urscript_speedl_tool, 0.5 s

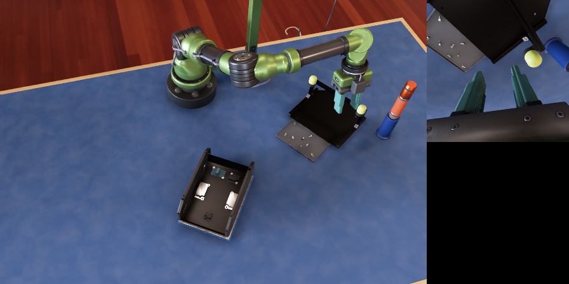R 390 940 785, 7 98 -18, 96 -1 30, 42. Camera 1086, 0 82 57, 100 0 0

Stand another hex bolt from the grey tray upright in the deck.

speedl(in_tool([0.071, -0.171, 0.111, 0.16, 0.20, 1.16]), a=5)
rq_move(165)
